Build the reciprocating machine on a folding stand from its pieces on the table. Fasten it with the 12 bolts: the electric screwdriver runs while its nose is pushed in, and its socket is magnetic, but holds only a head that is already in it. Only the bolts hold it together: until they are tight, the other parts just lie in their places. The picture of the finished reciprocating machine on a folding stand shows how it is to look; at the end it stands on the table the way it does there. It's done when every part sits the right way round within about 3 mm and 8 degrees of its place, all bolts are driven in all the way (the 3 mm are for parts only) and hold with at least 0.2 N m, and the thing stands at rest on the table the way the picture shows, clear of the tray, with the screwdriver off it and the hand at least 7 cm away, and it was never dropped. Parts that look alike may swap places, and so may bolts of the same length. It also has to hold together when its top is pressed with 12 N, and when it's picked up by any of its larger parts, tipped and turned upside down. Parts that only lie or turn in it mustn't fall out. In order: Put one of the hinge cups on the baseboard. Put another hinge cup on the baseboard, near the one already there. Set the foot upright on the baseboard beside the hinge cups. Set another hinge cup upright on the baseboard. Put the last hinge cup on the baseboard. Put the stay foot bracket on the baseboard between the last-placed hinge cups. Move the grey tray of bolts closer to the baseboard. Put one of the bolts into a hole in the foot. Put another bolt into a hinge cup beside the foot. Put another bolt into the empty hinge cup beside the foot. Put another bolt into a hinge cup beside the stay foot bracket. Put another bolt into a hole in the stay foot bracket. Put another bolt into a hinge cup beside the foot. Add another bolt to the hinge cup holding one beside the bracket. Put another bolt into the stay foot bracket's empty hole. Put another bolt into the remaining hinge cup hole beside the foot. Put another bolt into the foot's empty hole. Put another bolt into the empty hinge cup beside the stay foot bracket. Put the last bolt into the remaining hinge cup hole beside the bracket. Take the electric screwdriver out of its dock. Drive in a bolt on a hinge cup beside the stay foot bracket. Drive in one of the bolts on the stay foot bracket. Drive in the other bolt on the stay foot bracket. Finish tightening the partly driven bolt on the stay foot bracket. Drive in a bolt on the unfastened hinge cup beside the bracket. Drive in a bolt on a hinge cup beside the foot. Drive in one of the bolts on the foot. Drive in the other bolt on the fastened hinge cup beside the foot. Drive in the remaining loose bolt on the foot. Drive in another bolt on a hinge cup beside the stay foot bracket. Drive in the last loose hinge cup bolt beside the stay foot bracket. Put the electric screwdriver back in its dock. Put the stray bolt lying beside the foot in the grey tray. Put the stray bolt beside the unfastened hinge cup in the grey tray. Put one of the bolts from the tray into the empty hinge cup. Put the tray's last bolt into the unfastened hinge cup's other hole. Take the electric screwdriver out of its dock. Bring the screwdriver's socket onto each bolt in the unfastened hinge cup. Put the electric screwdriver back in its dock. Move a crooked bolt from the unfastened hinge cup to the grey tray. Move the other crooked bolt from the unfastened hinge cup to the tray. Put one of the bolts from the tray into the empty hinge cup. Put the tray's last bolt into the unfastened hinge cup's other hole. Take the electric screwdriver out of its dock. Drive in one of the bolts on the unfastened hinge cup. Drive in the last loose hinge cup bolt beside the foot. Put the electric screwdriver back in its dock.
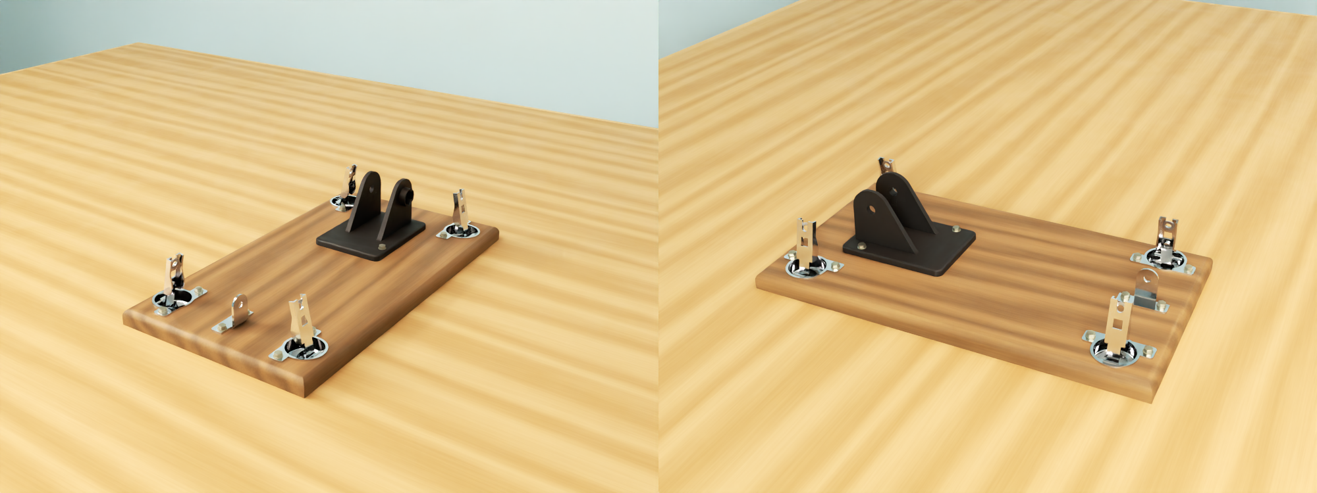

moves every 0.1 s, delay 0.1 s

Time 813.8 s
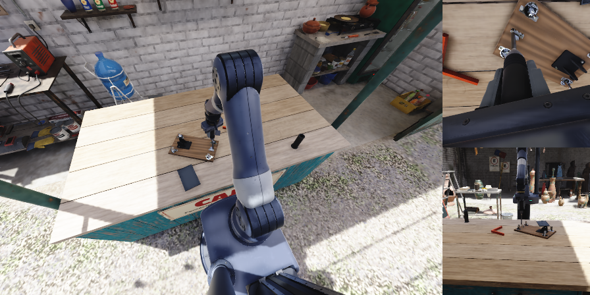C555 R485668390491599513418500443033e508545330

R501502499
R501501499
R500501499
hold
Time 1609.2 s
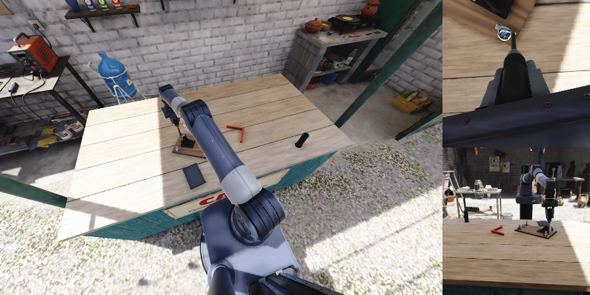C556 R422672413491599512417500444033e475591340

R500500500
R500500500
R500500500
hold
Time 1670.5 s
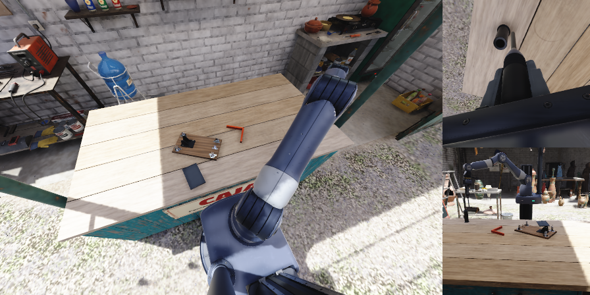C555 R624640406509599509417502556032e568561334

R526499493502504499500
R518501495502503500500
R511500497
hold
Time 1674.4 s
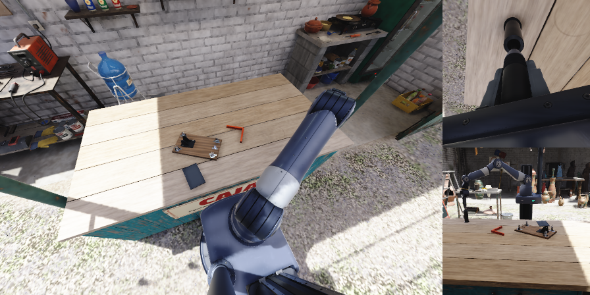C555 R635666404510599513420500560032e578574337

R499509499
R499507499
R500504499
R500503499
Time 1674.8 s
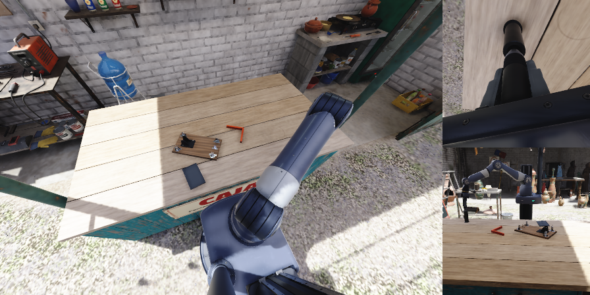C555 R635671404510599513420500560032e579577338

R499503499
R499503499
R499502499
R500502499
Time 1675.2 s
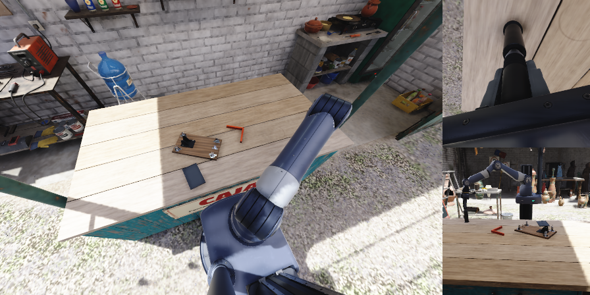C555 R635674404510599513420500560032e580578338

hold
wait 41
R501499500
hold
hold
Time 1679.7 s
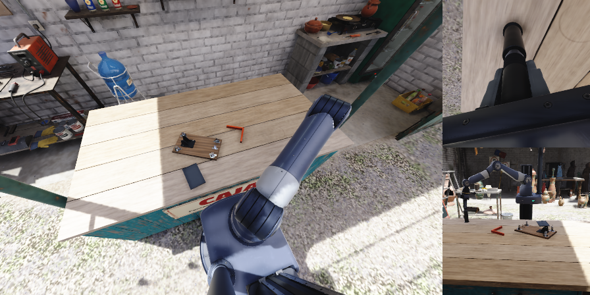C555 R635675404509599512420500560032e580579338

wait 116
R501499500501500499520
hold
hold
hold
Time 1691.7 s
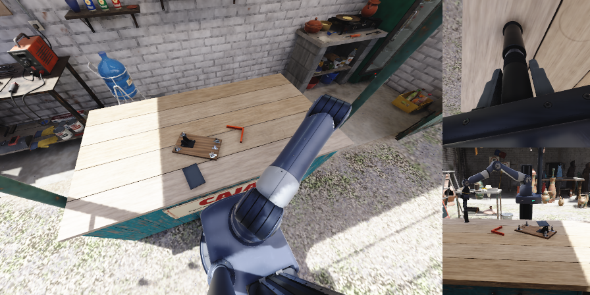C555 R635674404510599513420500560044e580579338

hold
hold
R499498499
R499495499
R499490499
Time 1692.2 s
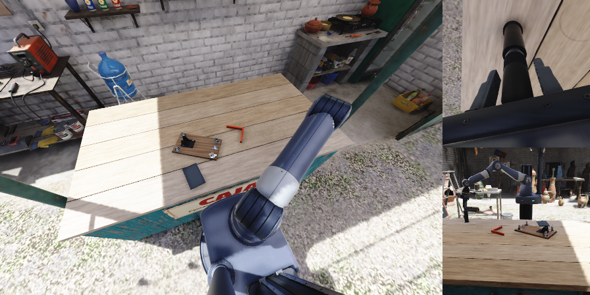C555 R635674404510599513420500560052e580578338

R499485499
R499478499
R499472499
R499466500
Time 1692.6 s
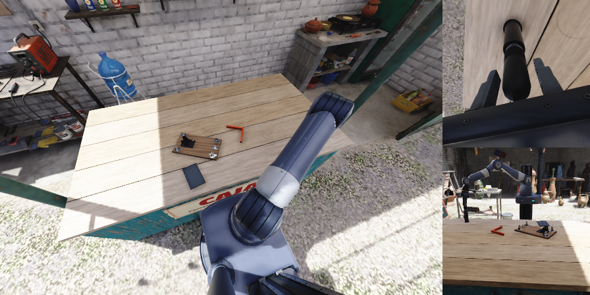C555 R635668404510599513420500560052e579575337

R500461499
R496462495
R491466487
R485473480500500500508
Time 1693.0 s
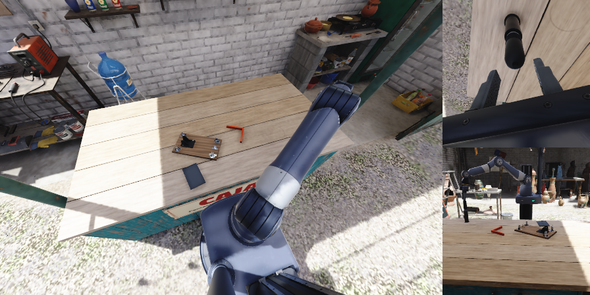C555 R634653403510599513420500560052e576568334

R480485473
R480495472
R482500475
R486502480
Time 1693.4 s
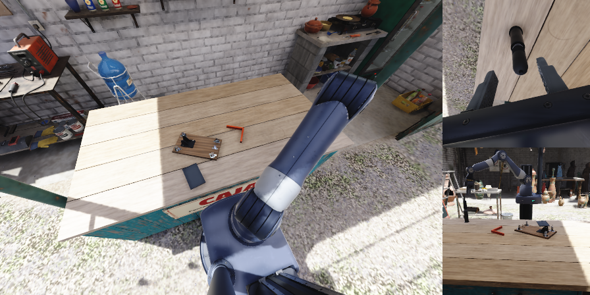C555 R627646393510599514420500560060e570554326

R490503486
R494502492
R497501496
hold
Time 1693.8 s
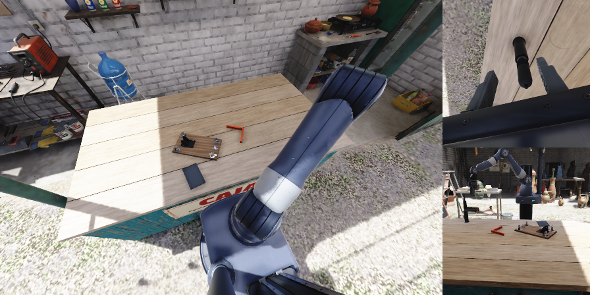C555 R623647387510599513420500560060e567549323

hold
hold
hold
hold
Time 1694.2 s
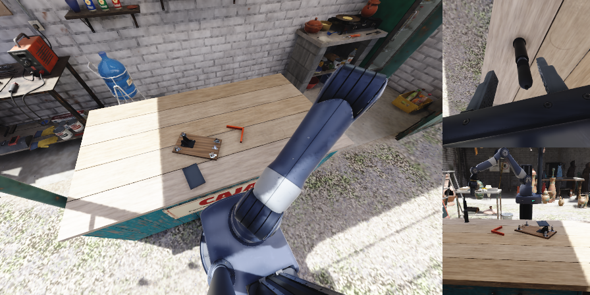C555 R622647387510599513420500560060e567549323

hold
hold
hold
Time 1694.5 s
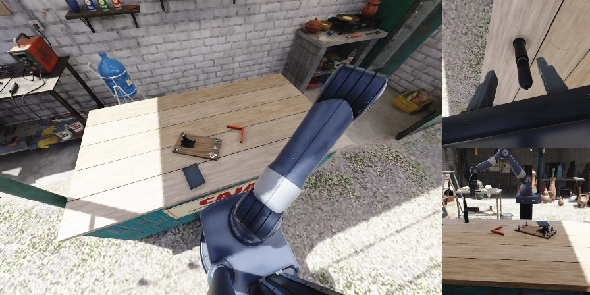C555 R622647387510599513420500560060e567549323

hold
hold
hold
hold
hold
R499499499
done
